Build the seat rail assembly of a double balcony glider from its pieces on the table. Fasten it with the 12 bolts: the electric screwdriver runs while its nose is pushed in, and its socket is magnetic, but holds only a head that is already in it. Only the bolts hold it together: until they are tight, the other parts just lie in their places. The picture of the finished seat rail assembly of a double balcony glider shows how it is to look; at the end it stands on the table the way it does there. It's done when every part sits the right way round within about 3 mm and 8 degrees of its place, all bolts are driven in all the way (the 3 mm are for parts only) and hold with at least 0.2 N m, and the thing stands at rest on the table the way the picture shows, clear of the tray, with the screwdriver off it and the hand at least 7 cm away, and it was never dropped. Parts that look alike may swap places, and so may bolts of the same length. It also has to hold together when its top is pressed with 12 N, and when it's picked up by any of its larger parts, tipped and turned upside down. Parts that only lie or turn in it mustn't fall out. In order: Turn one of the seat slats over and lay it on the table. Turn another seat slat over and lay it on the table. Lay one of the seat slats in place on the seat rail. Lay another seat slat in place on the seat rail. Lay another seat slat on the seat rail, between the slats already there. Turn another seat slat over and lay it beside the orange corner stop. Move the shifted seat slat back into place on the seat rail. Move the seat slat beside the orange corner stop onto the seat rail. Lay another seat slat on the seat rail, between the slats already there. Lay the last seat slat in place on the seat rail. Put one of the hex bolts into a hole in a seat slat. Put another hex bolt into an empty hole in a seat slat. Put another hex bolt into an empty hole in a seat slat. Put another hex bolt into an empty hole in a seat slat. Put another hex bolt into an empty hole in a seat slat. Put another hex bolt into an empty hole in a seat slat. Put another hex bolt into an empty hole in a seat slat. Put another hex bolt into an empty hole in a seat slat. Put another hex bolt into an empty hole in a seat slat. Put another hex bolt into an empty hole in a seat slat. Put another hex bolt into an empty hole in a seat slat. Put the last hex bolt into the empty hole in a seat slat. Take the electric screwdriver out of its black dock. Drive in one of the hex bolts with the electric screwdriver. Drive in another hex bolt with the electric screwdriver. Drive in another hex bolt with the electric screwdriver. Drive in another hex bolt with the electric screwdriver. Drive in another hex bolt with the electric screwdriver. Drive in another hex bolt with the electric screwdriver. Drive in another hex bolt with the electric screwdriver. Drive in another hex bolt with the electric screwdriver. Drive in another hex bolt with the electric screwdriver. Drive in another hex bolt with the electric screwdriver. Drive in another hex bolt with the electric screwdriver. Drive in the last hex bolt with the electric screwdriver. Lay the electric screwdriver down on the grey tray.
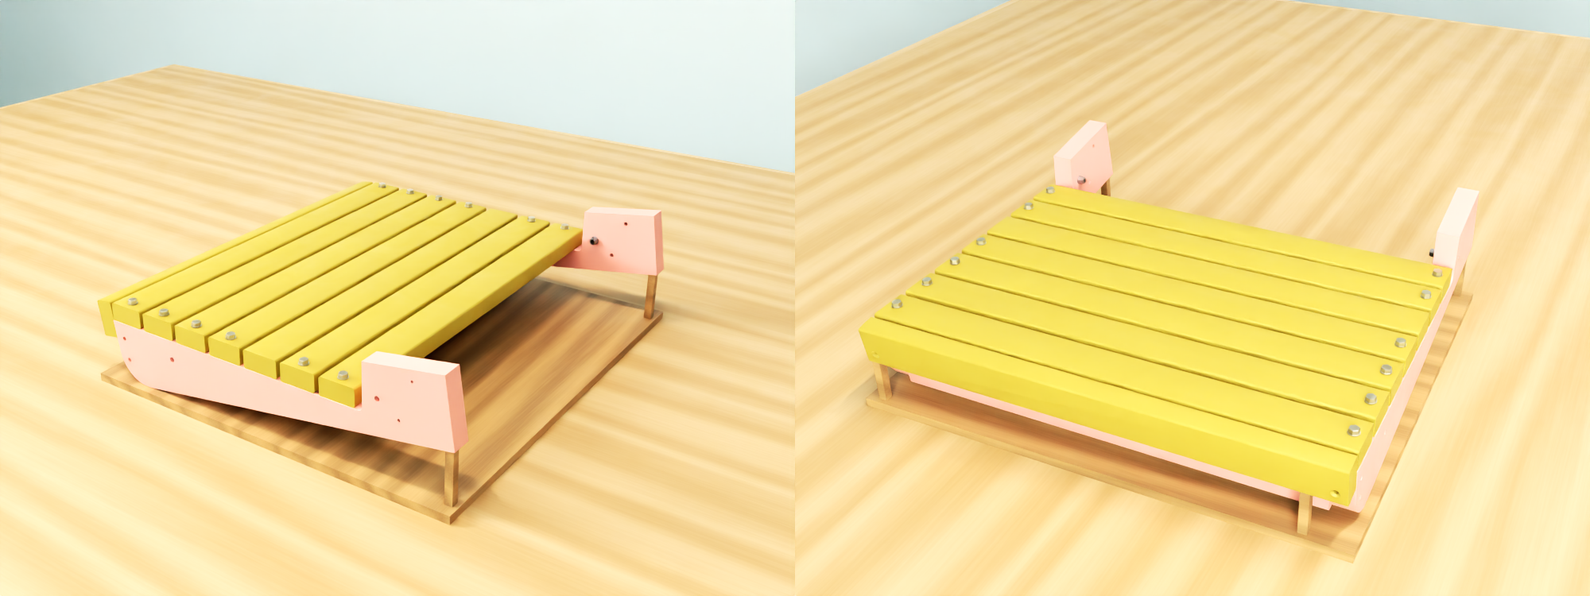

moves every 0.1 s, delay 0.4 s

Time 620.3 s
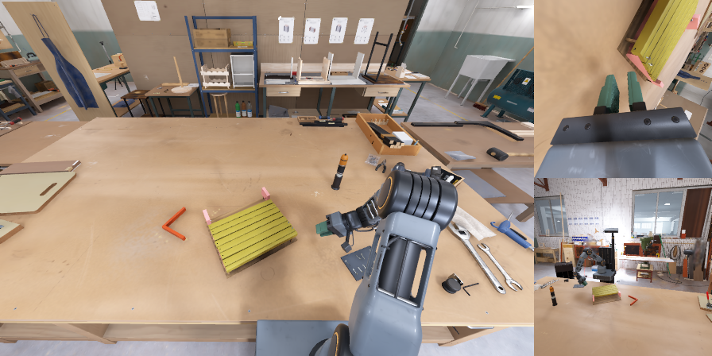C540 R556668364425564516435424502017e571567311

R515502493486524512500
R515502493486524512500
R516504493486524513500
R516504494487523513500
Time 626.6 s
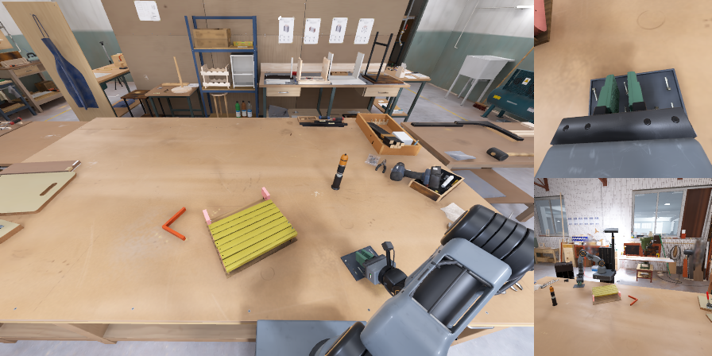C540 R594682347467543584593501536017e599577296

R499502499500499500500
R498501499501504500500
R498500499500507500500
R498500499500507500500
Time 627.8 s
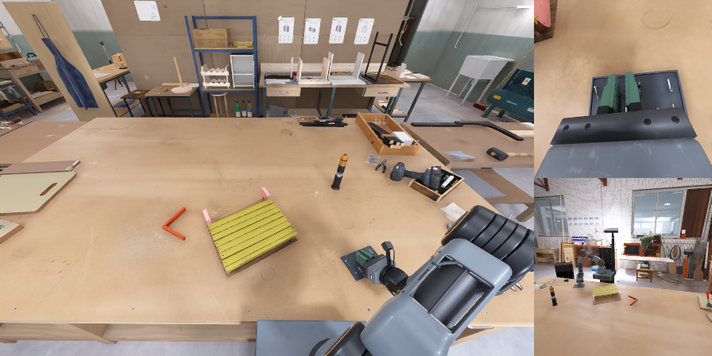C540 R594682347464544582592501540015e599577296

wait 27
R500500500500500500494
R500500500500502500500
R499500500500505500500
R498501500500506500504
R499502499500506500500
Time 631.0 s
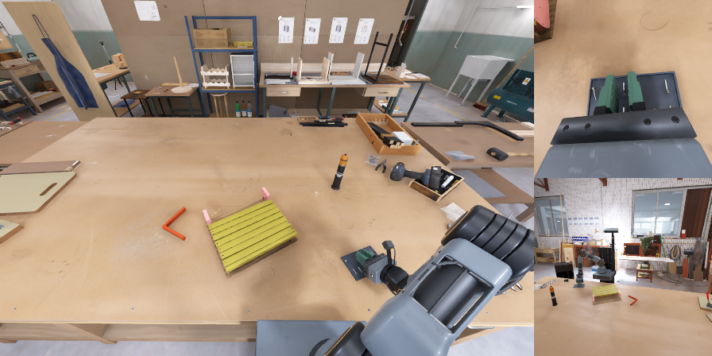C540 R595682347464544582592501540017e599577296

R500503499500504500500
R500503501
R500503501
R500503500
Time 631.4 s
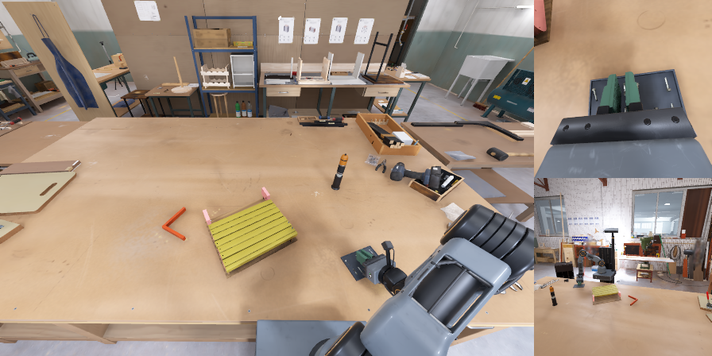C540 R594682347469544584594501535011e599576297

R500503500
hold
R500501500
hold
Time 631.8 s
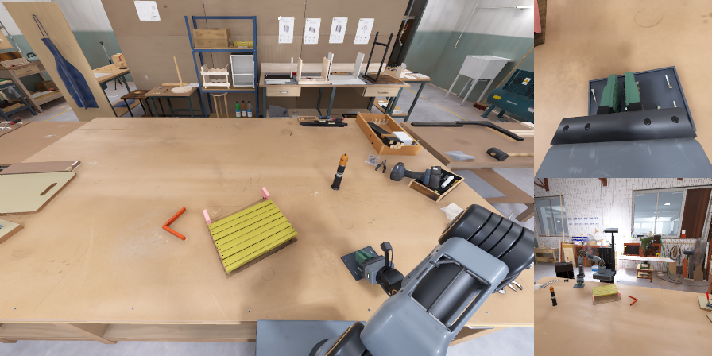C540 R594683347472544585595501531011e599578297

hold
hold
hold
hold
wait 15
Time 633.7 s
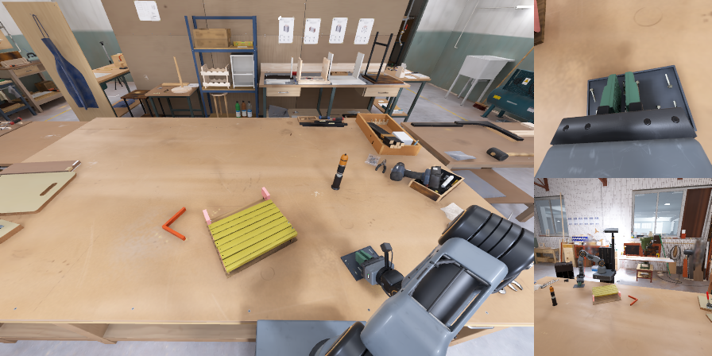C540 R594684347472543585595500531011e599578297

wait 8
R500501500499500500489
hold
hold
hold
hold
R499499500
R499495500500500500500
R499489501501499499500
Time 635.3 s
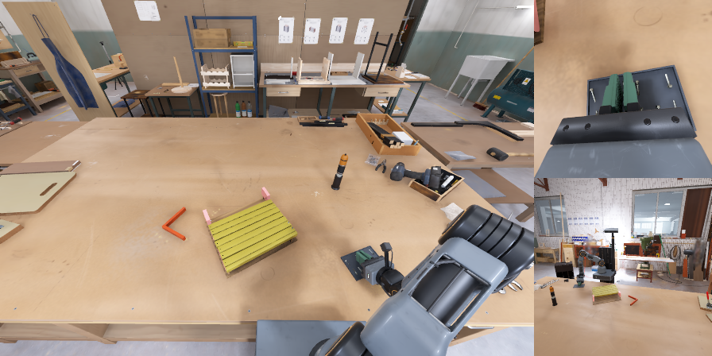C540 R595684347472544585595501531006e599578297

R498484501501498498500
R493485503502493495500
R487487506505487491500
R485490508507481487500
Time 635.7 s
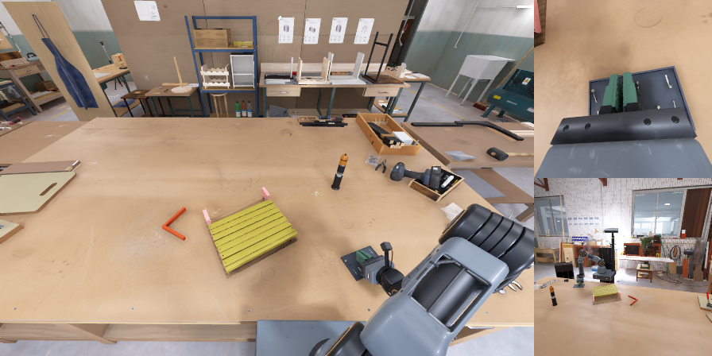C540 R594682347472544585595500531006e599577297

R484492508509478484500
R483493507510477483500
R483493507510477483500
R484494507511477484500
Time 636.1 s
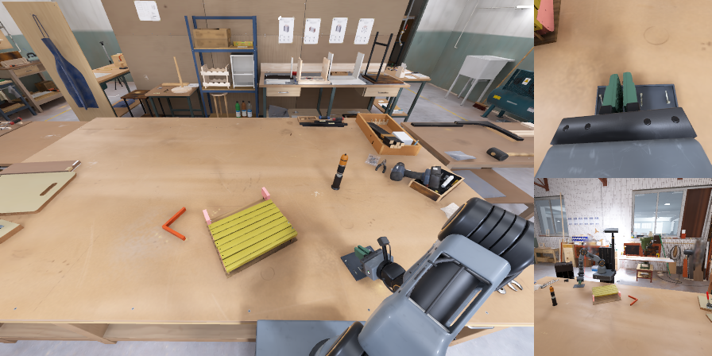C540 R590676349462543582587485548006e594571297

R484494507511477485500
R484495508511477485500
R483495508512476485500
R483495508513476485500
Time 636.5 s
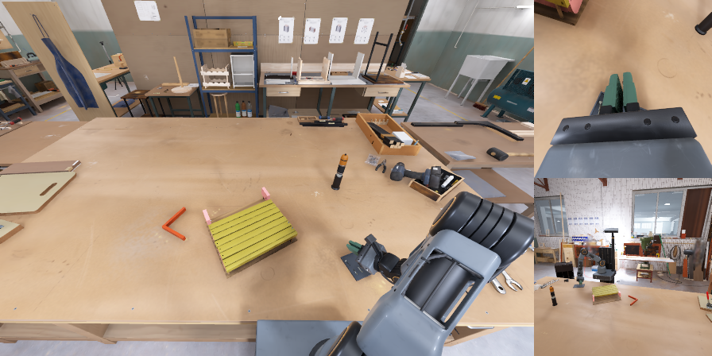C540 R583673352448543574563460567006e592570299

R483494507514476486500
R483494507514476486500
R483495508514476487500
R484495508515475487500
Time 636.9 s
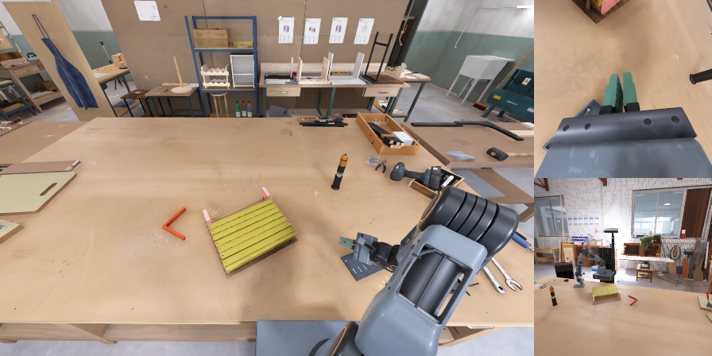C540 R576671355434544560525437574006e588570302

R484496508515475488500
R484495508515475488500
R483495508515475489500
R483495508515475489500
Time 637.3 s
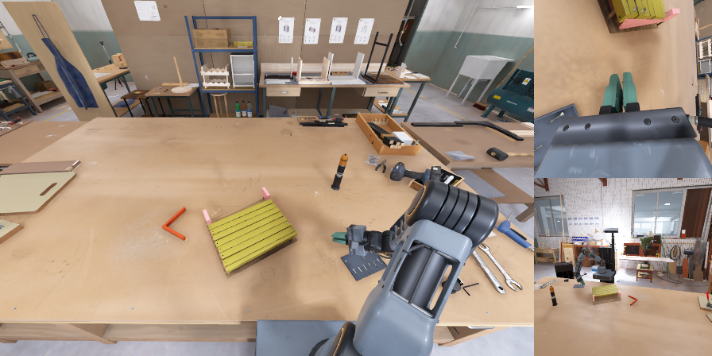C540 R568668359423549541480420556006e582569306

R483496508516475490500
R483496508516474491500
R483496507516474491500
R484495507516474491500
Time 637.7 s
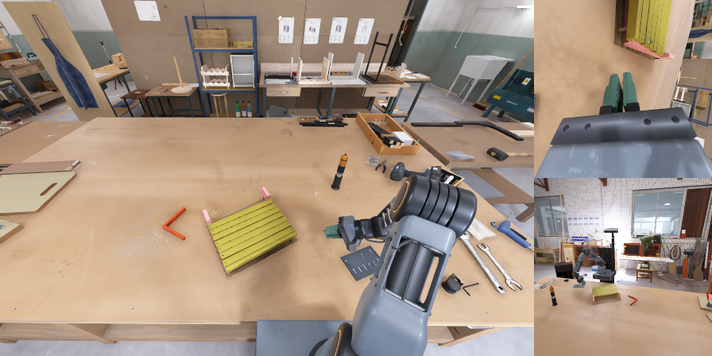C540 R561666363420555523449417523006e576569310

R484495508515474492500
R484496509515474493500
R484497509515474493500
R485497509515474493500
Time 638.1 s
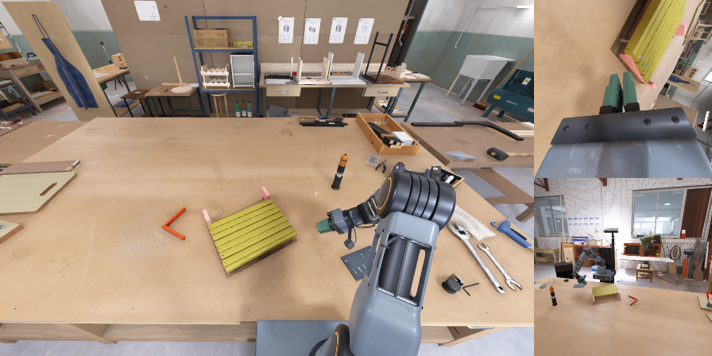C540 R554664366423563506437425480006e570568313

R485497509514473494500
R485498509514473495500
R484498510514473495500
R485497509513474495500
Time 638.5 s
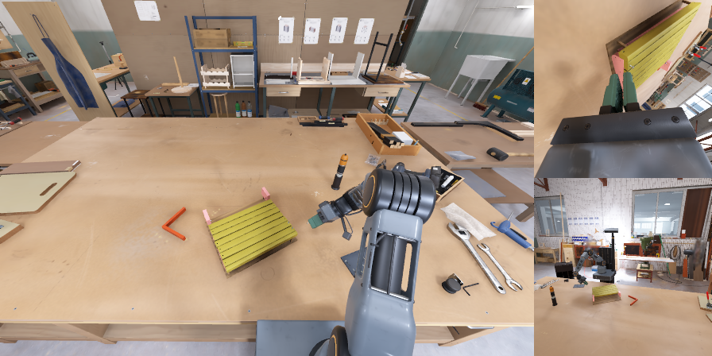C540 R547663370431571491446440441006e563568316

R486497509513474495500
R486497509513474495500
R486498509512473495500
R485499510512472495500
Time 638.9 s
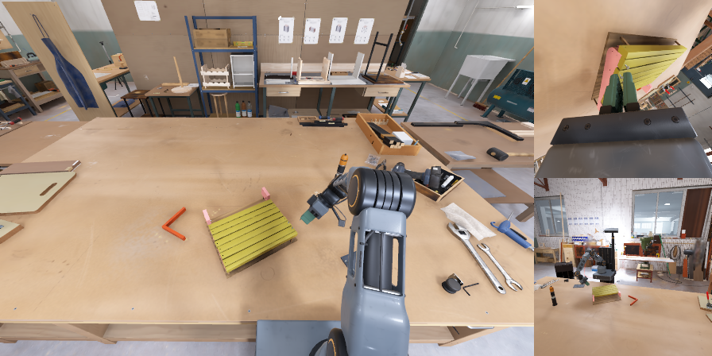C540 R540662374443579480473459413006e557569318

R485500510512472496500
R484500511511473496500
R483502512510475496500
R484506511508481497500
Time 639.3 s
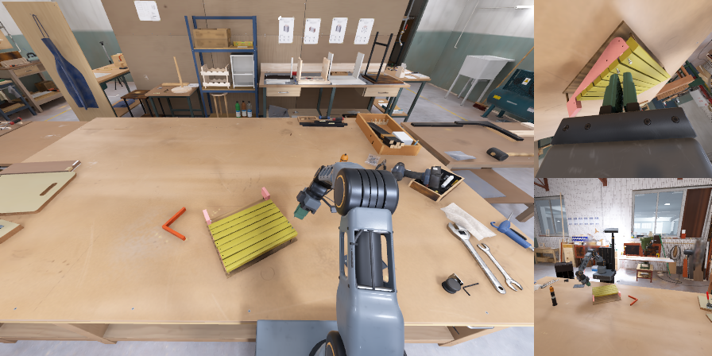C540 R535661378456586476504475403006e552570319

R487511509505487498500
R492511505503494499500
R496509502501498500500
R499504500
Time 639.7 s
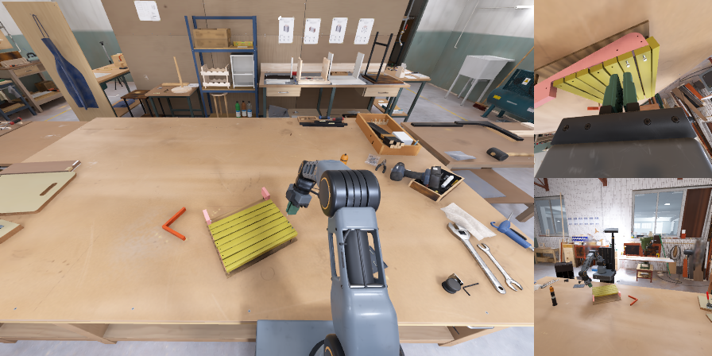C540 R527662383472593476543489410006e544573322

hold
R500500500
hold
hold
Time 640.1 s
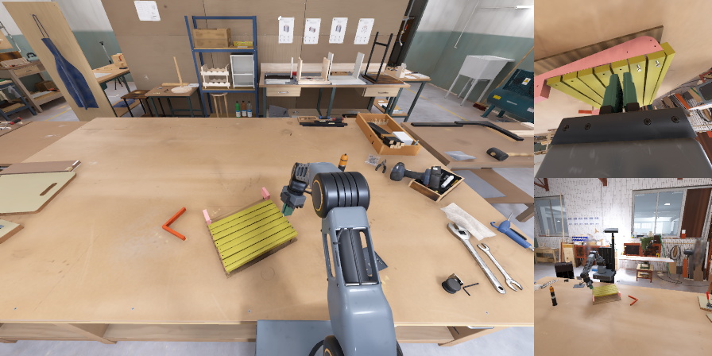C540 R525666385474594476548491413006e542575324

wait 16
R501501500
R502503500
R503504501
R503505501
R503505501
R502505501
R502504501
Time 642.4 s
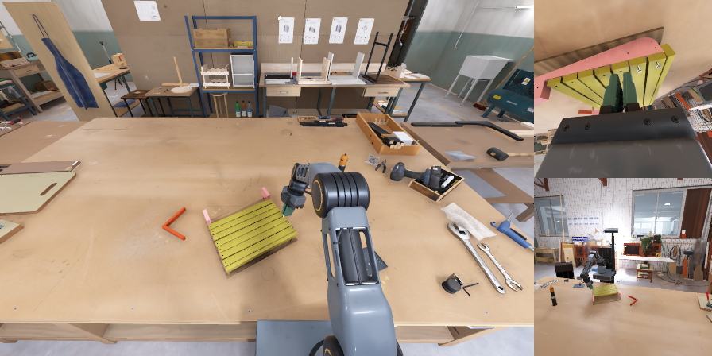C540 R525666385474594476548491413006e542576324

R502504501
R501503501
R500502500
R500501500
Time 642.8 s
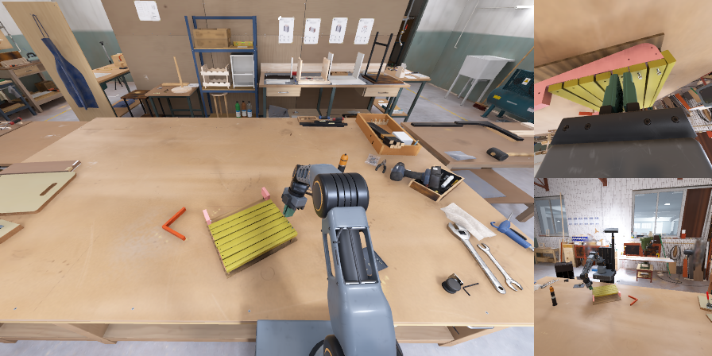C540 R526668385474594476548491413006e542577325

hold
R500501500
hold
R500501500
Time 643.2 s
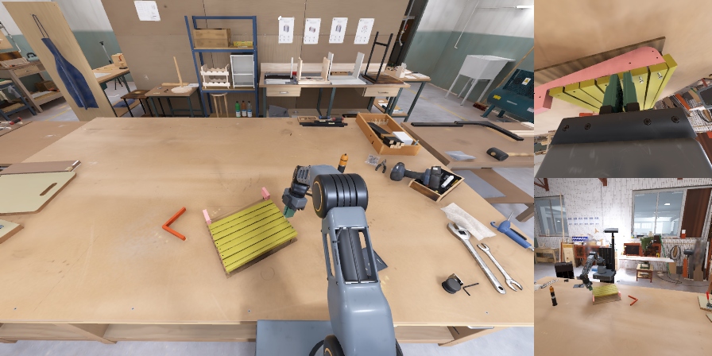C540 R527670386474594476548491413006e543578325

R500501500
R500501500
R500501500
hold
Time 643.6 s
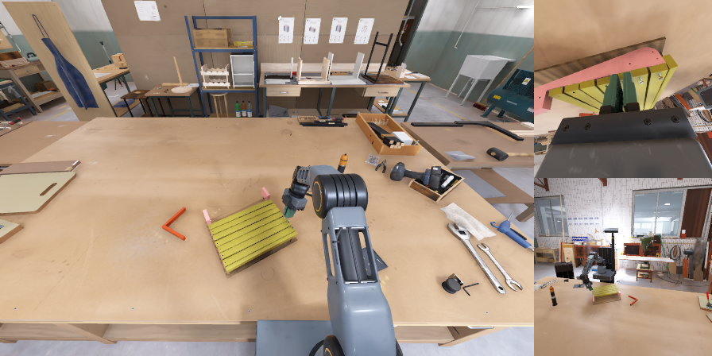C540 R527670386474594476548491413006e543578326

R500501500
hold
hold
R501501500
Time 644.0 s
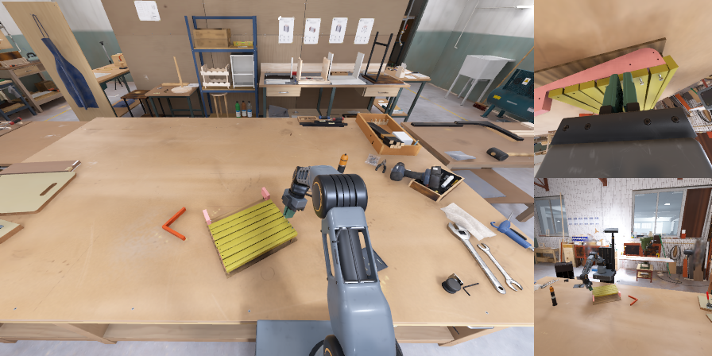C540 R527671386474594476548491413006e543578326

hold
R500502500
R499502499
R499503500
R500503500
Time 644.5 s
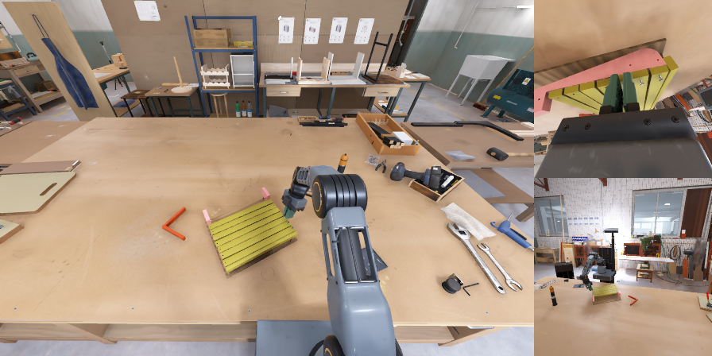C540 R527671386474594476548491413006e543579326

R500504500
hold
hold
hold
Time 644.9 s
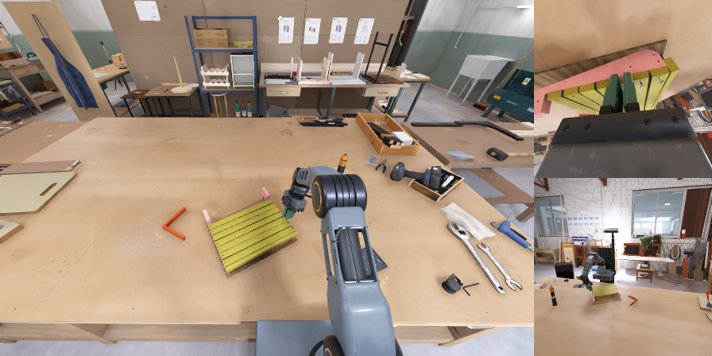C540 R527672386474594476548491413006e543579326

hold
hold
hold
hold
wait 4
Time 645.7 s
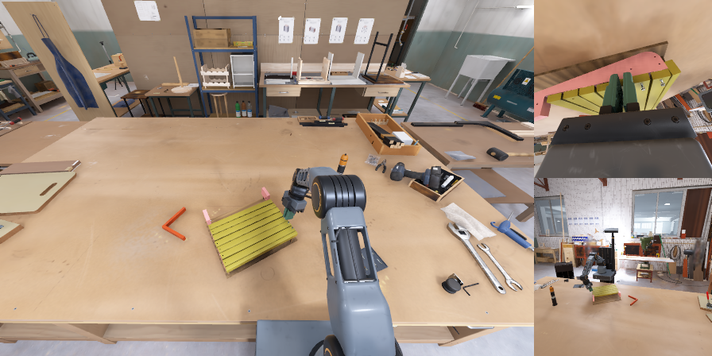C540 R527673386474594476548491413006e543579326

hold
hold
R500500501
hold
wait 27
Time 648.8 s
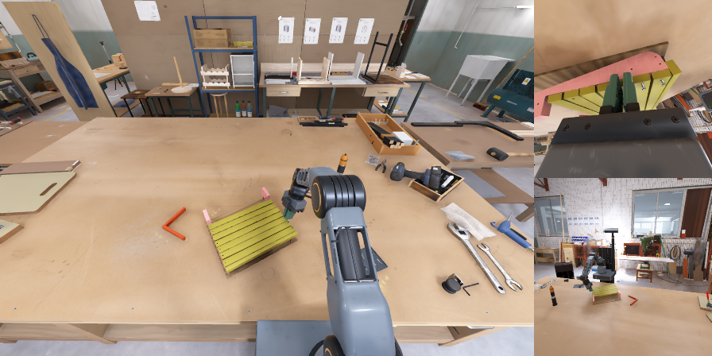C540 R527673386474594476548491413006e543580326

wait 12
R500500500500499500514
R500500500500499500505
hold
hold
hold
hold
R500499500
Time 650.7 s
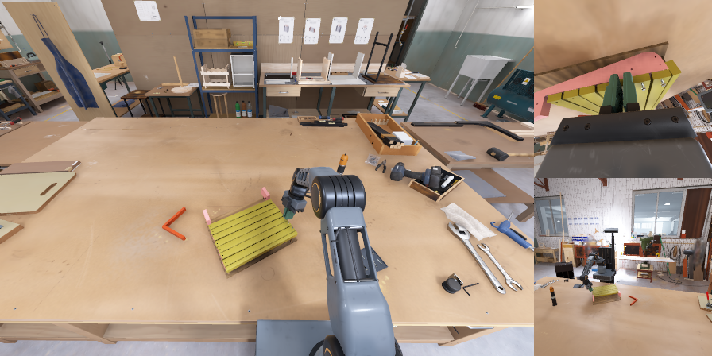C540 R527673386474594476549491413008e543580327

R500496500
R502492498499502498506
R509488494496505496500
R517487490493508493500
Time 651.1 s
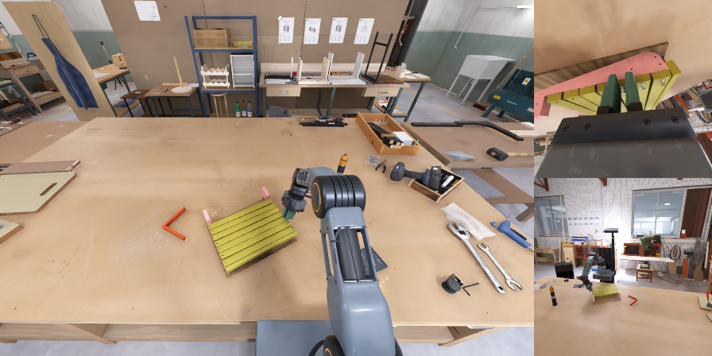C540 R527673386474594476549491413011e543580327

R526492484490513488500
R531496480487517485500
R533498479486518483500
R534500479487518482500
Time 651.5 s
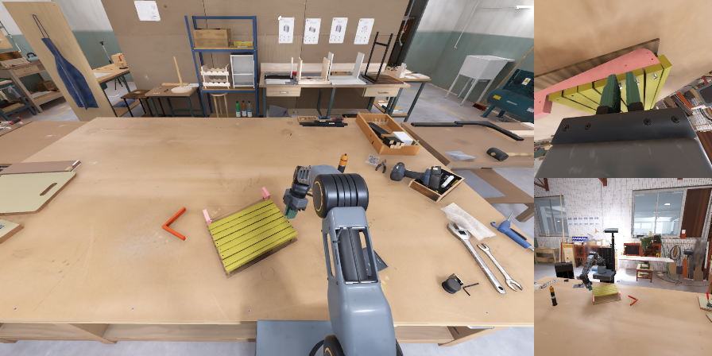C540 R529669384477594474544486411016e543578325

R534502478488518481500
R534503478488518480500
R534504478488518479500
R534505478489518478500
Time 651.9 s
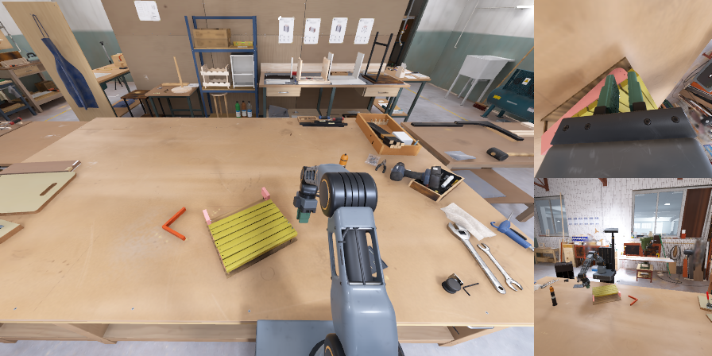C540 R544667374492591459511460409017e547575324

R536505477490517477500
R536505477491516477500
R536505478491515476500
R536506478492514475500
